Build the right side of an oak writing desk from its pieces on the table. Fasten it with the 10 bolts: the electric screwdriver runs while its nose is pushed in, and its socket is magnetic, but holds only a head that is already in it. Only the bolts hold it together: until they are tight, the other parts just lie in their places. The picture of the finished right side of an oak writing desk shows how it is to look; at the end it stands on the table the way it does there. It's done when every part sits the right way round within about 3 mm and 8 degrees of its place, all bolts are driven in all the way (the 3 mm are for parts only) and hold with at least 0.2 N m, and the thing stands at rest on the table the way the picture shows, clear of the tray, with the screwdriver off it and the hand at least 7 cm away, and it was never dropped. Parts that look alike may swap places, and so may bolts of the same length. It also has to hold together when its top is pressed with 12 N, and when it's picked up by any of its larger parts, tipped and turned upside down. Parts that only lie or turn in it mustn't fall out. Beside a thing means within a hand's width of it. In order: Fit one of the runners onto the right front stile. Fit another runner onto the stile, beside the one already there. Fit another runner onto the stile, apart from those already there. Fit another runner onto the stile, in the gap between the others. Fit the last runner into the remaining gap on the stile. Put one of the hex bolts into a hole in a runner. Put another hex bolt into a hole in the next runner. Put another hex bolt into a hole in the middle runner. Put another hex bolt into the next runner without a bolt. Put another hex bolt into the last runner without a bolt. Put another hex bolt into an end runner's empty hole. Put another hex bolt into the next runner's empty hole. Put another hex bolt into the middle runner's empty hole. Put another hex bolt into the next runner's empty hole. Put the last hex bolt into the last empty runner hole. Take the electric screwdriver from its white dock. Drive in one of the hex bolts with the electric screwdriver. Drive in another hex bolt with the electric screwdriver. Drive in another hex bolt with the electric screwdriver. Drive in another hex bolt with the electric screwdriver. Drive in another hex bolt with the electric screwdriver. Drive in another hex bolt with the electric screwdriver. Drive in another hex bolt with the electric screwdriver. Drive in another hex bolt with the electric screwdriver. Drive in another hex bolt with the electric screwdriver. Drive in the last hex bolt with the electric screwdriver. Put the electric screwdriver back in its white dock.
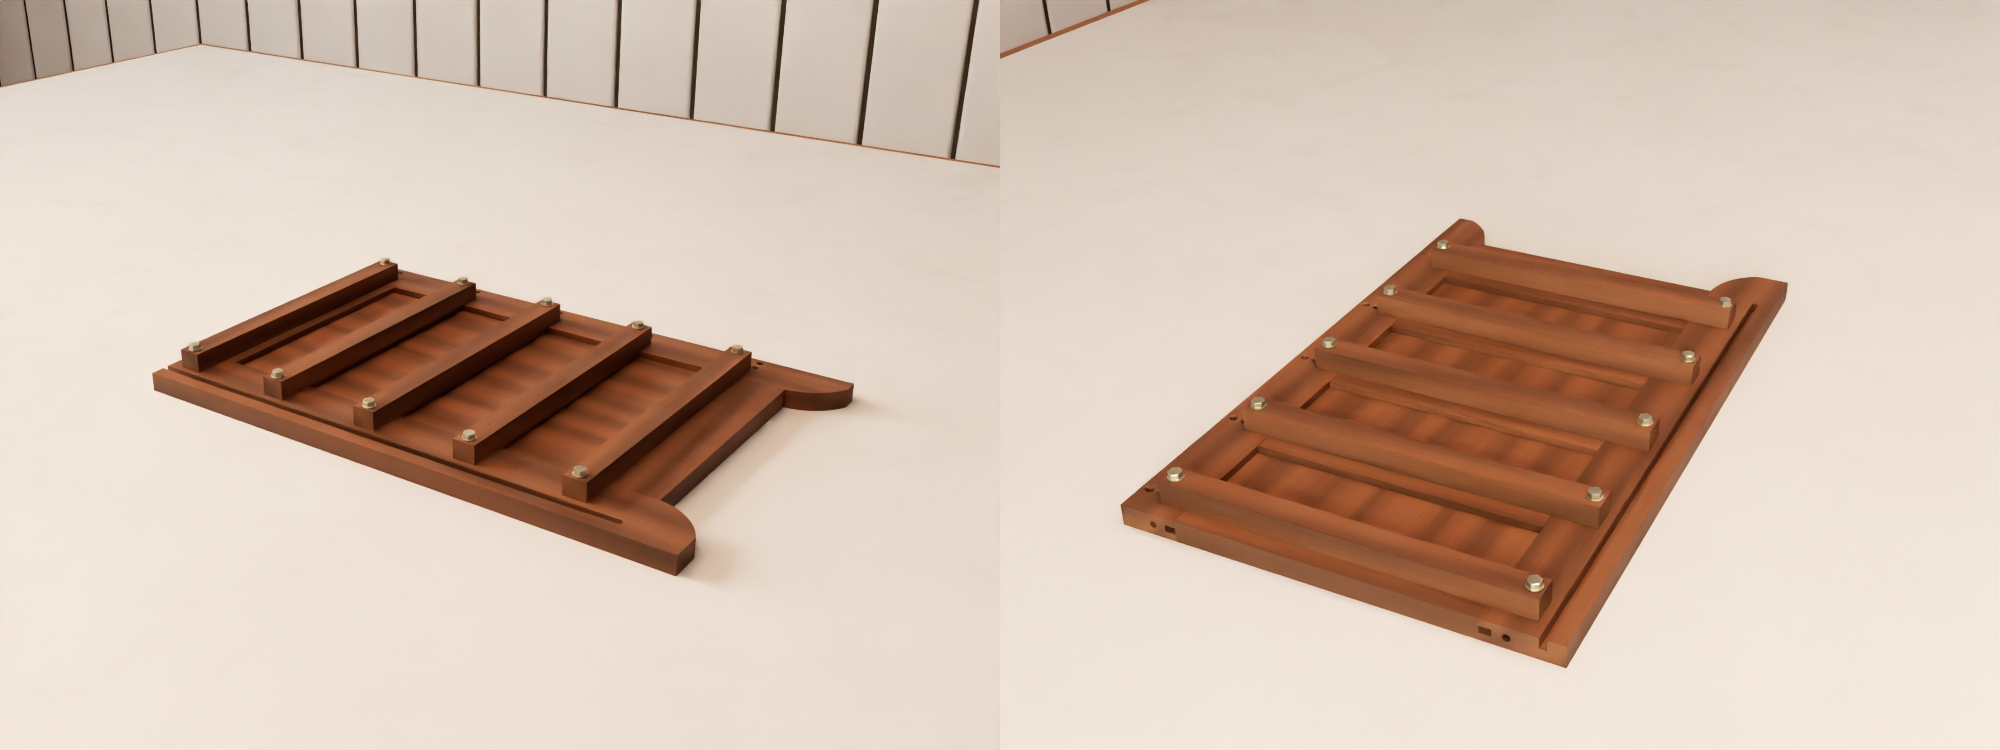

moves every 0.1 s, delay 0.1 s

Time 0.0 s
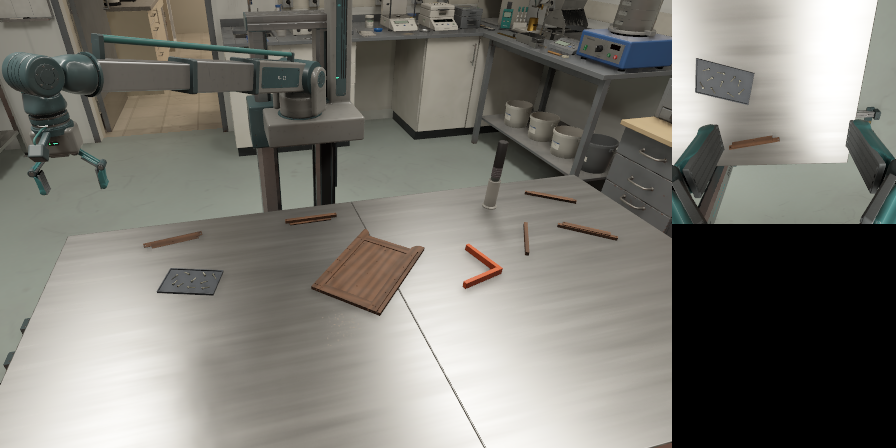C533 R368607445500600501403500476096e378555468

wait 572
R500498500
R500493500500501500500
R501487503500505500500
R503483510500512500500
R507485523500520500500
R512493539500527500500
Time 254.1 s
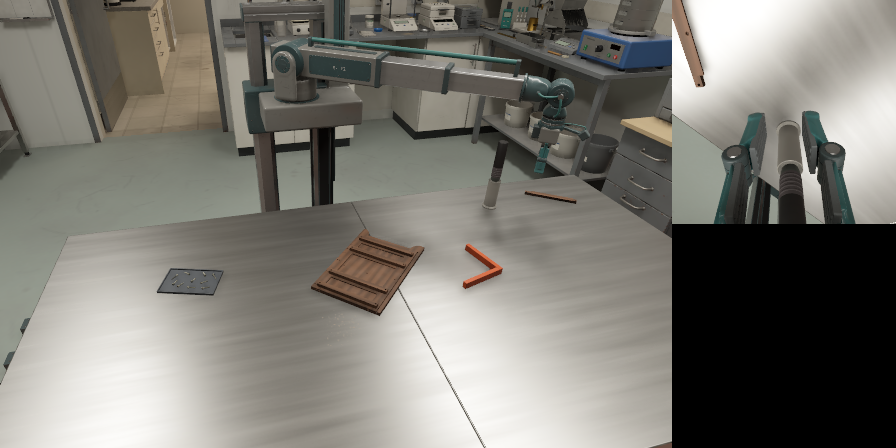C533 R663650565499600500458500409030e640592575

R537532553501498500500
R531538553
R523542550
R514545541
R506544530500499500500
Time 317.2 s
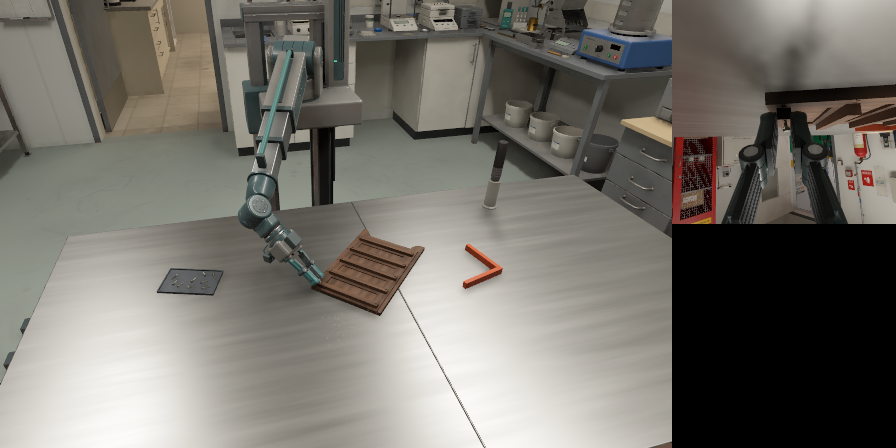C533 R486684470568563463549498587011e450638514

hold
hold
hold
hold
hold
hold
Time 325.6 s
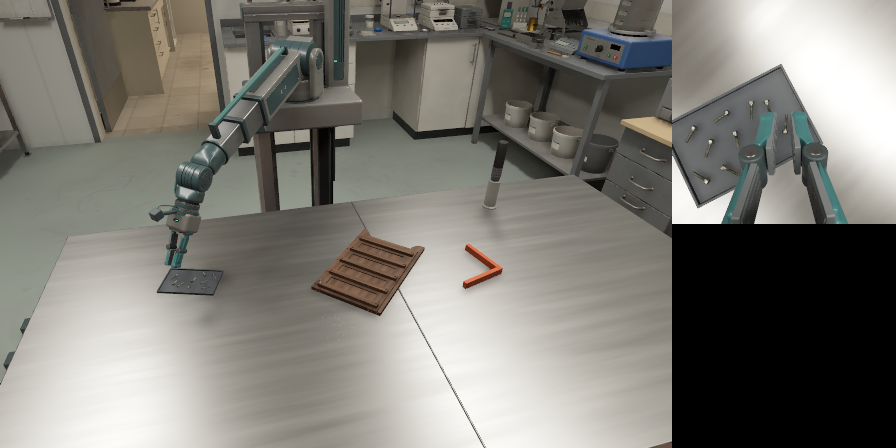C533 R392678478474584453412500548011e417624528

hold
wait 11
R499503499500501500500
R498506498500503500500
R498511498500507500500
R498514498500512500500
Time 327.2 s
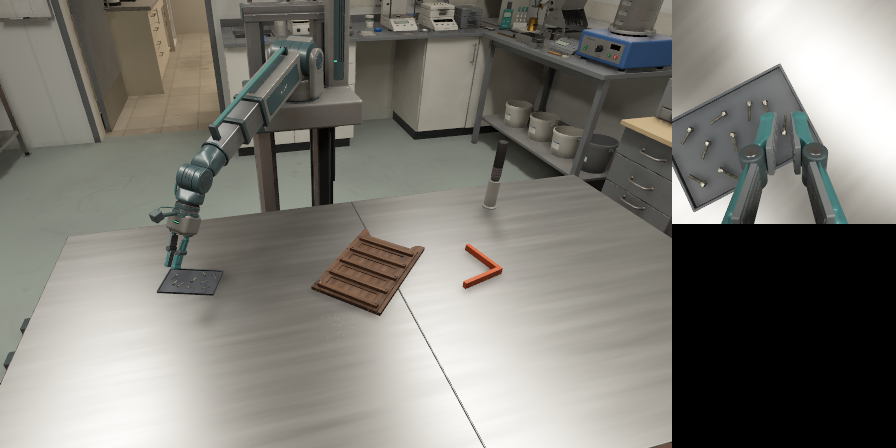C533 R392680478473584453413500549011e417625527

R499515499500512500500
R500514499
R500512500
R501510500
hold
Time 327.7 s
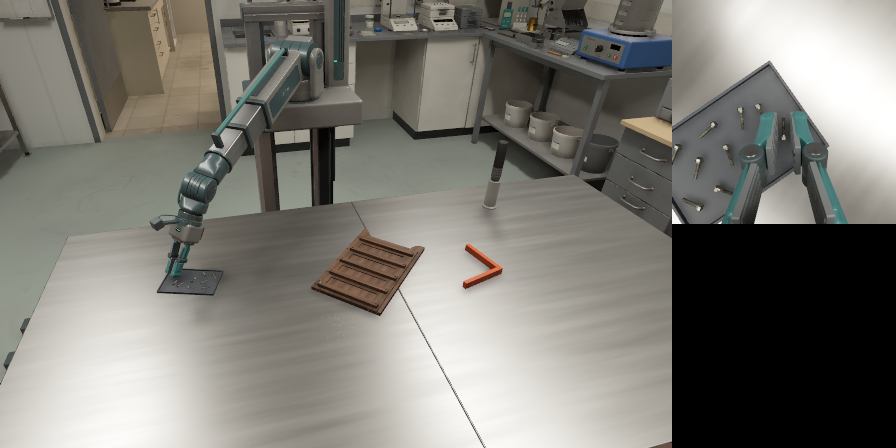C533 R392685478468584457419500559011e419630525

hold
hold
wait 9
R500501500500501500495
R500501500500501500495
R500501500500500500495
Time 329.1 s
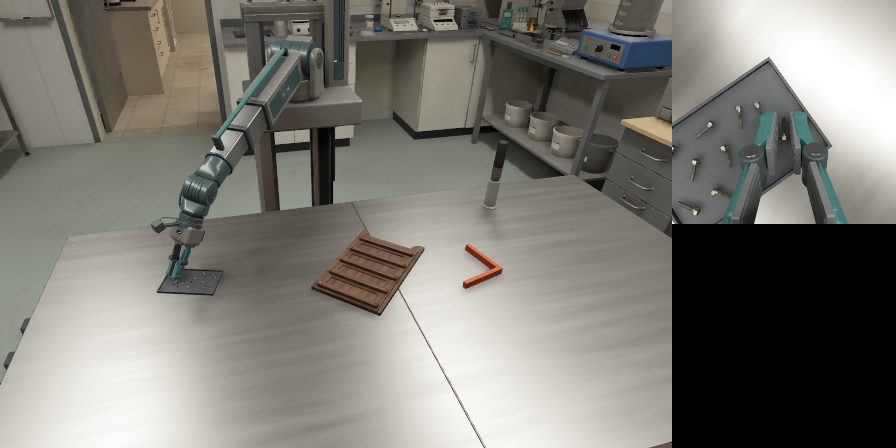C533 R392686478468584457420500560007e419631525

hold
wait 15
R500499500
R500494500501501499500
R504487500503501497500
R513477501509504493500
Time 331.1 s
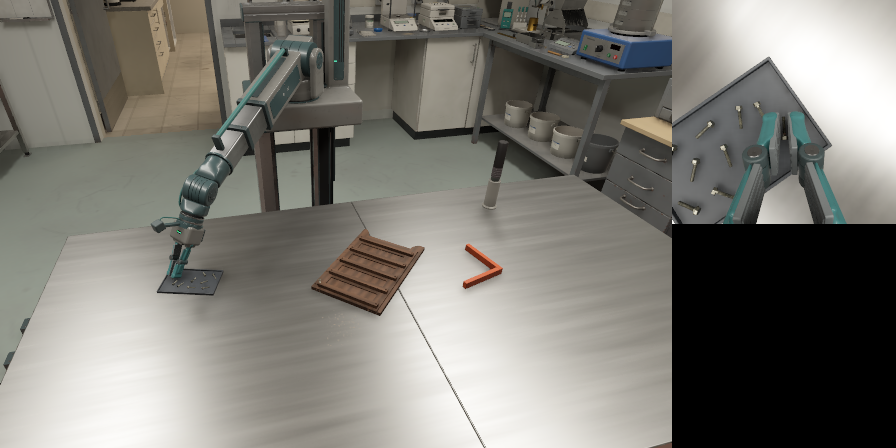C533 R392685478468585457420500560007e419629525

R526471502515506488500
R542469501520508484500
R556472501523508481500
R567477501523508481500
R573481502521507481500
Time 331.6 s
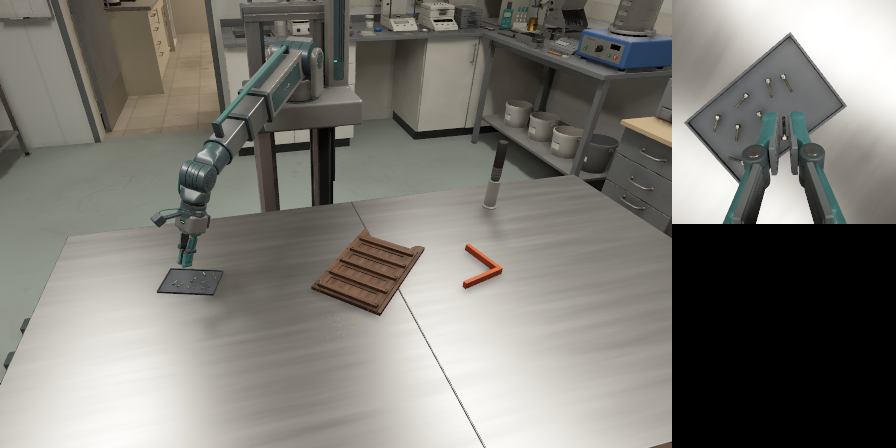C533 R405675478482596479425500566007e425614513

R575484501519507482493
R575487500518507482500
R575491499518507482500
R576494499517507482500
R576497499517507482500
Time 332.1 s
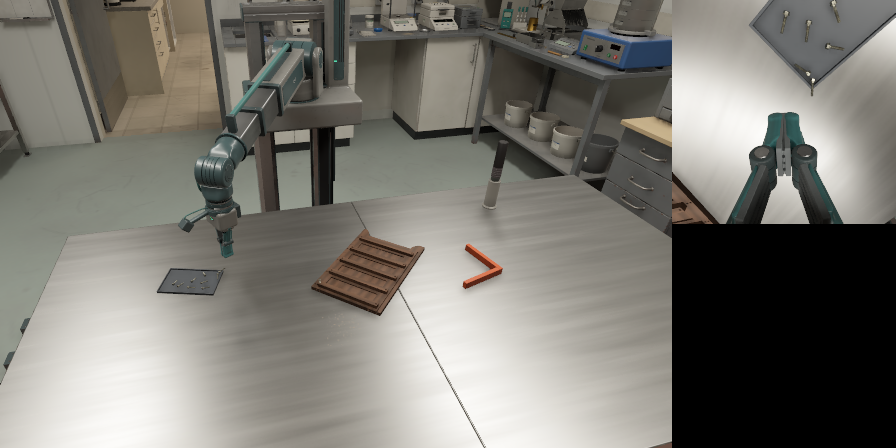C533 R434669478505600505432499573000e438609499

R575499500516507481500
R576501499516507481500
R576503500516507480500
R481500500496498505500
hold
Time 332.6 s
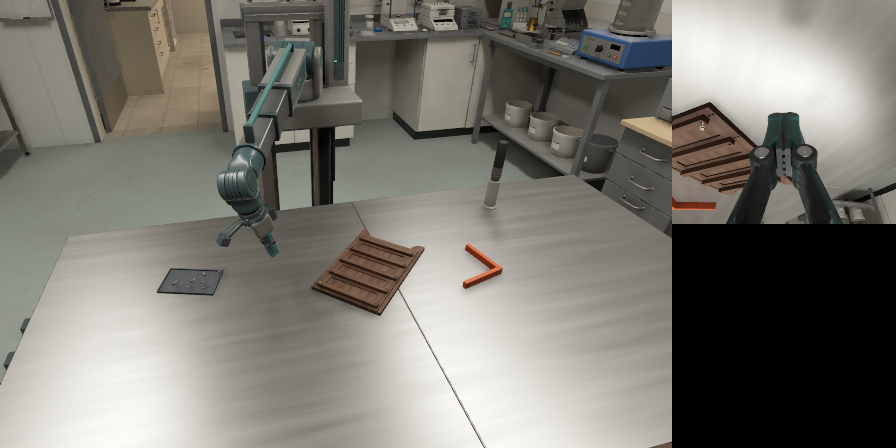C533 R464669478529593524438499579000e450612490

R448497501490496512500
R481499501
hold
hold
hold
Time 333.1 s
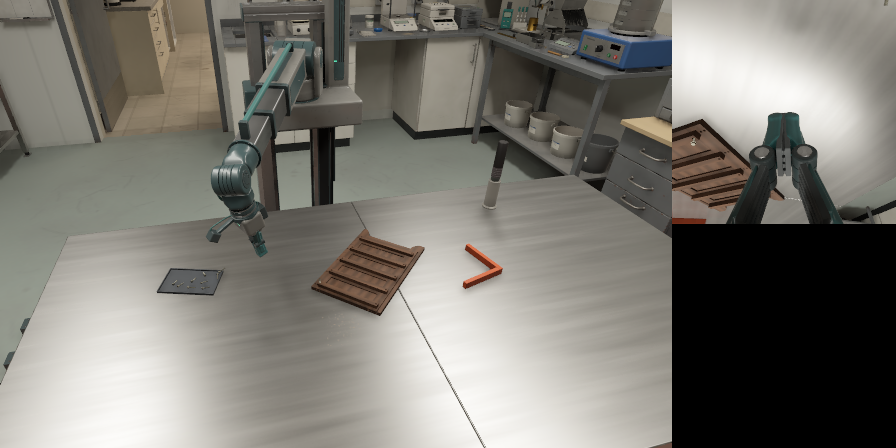C533 R450669478518597516436499576000e444610494

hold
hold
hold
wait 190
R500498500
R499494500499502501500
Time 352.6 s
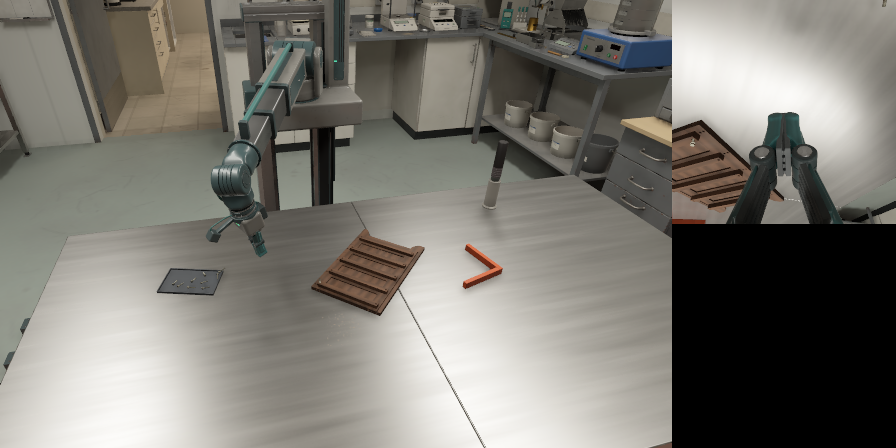C533 R450669478518597516436499576000e444610494

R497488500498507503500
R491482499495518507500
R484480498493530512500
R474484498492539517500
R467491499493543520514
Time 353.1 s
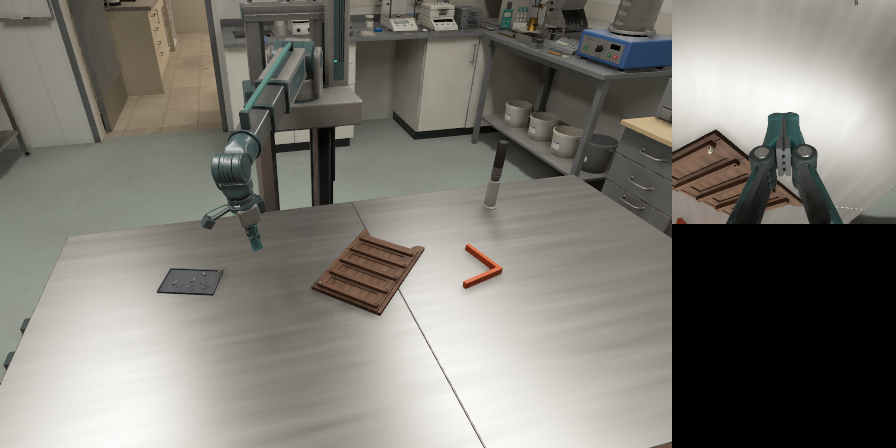C533 R446663478510599507458498591000e444603499

R459497499494545521510
R455502500496545522500
R451506500499545522500
R451510501502545522500
R451515501505546521500
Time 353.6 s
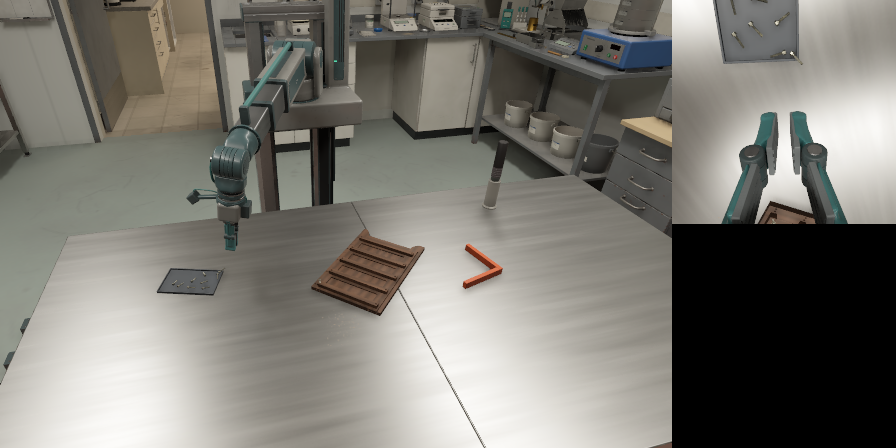C533 R428663479483598505518498598010e443604500

R454519501508546521500
R458523501511545520500
R464525500512544518500
R473527501513540515500
R482526501512534512500
